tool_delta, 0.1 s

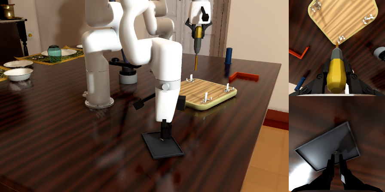R 70 413 777, 0 100 0, 23 0 97, 11. L 264 184 1355, 1 100 -1, -99 1 -11, 31. Camera 454, 0 35 93, 100 0 0

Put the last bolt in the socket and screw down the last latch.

R498500499 L500500499500500500469
